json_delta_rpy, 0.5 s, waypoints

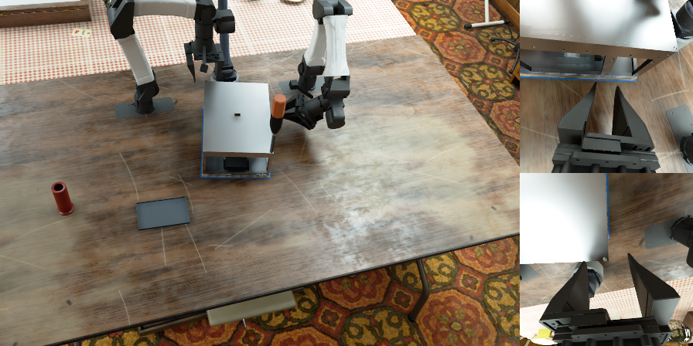R 105 -96 899, 1 0 -100, -9 -100 0, 69. L 241 128 833, -28 -68 -68, -92 38 0, 32. Camera 1401 -410 2071, -58 25 -78, 29 95 9

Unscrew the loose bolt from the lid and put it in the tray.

{"right": {"position": {"x": 0.0, "y": 0.0, "z": -0.2}, "rotation": {"roll": -0.1, "pitch": 0.0, "yaw": 0.0}, "grip": 0.80}, "left": {"position": {"x": -0.1, "y": 0.0, "z": -0.1}, "rotation": {"roll": 0.0, "pitch": 0.1, "yaw": 0.0}}}
